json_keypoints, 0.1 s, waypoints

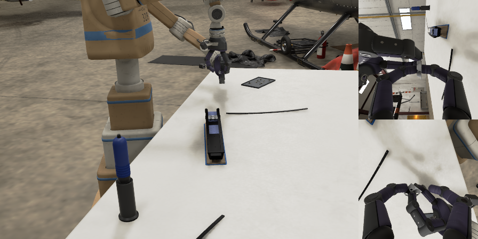R 378 -136 131, 0 -1 -100, -62 78 0, 40, tips 0 -29 131, 0 28 131. L 398 -146 139, 0 -100 0, 0 0 -100, 1, tips 0 10 129, 0 -8 128. Base. Camera 228 -1688 558, -1 93 -37, 100 -1 -6
{"right": {"points": [378.8, -135.4, 251.3, 397.1, -159.4, 131.4, 359.8, -112.8, 131.2], "thumb": [0.0, -28.6, 130.5], "index": [0.0, 27.7, 130.9]}, "left": {"points": [397.6, -26.4, 139.2, 398.0, -146.4, 128.6, 398.1, -146.4, 150.0], "thumb": [0.0, 9.6, 129.1], "index": [0.0, -8.4, 128.4]}, "base": [0.0, 0.0, 0.000]}

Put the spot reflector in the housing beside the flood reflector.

{"right": {"points": [378.4, -134.7, 251.7, 396.8, -158.6, 131.8, 359.3, -112.0, 131.6], "thumb": [0.0, -28.6, 129.5], "index": [0.0, 27.8, 130.9]}, "left": {"points": [396.9, -27.0, 138.7, 397.8, -147.0, 128.8, 397.6, -147.0, 148.8], "thumb": [0.0, 5.7, 128.9], "index": [0.0, 2.6, 120.3]}, "base": [-0.1, -0.5, 0.000]}
